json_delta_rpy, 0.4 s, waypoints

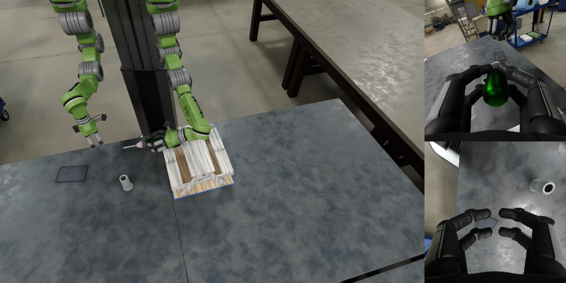R 466 -141 973, 1 -1 -100, 82 57 0, 11, tips 18 -13 130, 18 14 131, -18 13 130, -18 -13 130. L 503 122 1006, 5 -95 -30, -96 3 -26, 7, tips 22 11 142, 18 -13 143, -18 -7 141, -18 12 143. Base. Camera 1208 404 1909, -62 1 -78, 0 100 0

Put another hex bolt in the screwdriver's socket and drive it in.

{"right": {"position": {"x": 0.0, "y": -28.4, "z": -20.8}, "rotation": {"roll": -0.8, "pitch": -0.2, "yaw": 28.6}, "thumb": {"thumb_x": 0.0, "thumb_y": 0.1, "thumb_z": 0.0}, "index": {"index_x": 0.0, "index_y": 0.3, "index_z": 0.0}, "middle": {"middle_x": 0.0, "middle_y": 0.6, "middle_z": 0.7}, "ring": {"ring_x": 0.0, "ring_y": -0.6, "ring_z": 0.7}}, "left": {"position": {"x": 27.8, "y": 21.0, "z": 3.9}, "rotation": {"roll": 16.2, "pitch": -12.7, "yaw": -7.9}, "grip": 0.00, "thumb": {"thumb_x": -4.1, "thumb_y": -14.3, "thumb_z": -7.7}, "index": {"index_x": 0.0, "index_y": 27.3, "index_z": -15.2}, "middle": {"middle_x": 0.0, "middle_y": 20.1, "middle_z": -13.3}, "ring": {"ring_x": 0.0, "ring_y": -26.4, "ring_z": -15.4}}, "base": {"forward": 0.1, "left": -0.3, "turn_left": 0.0}}
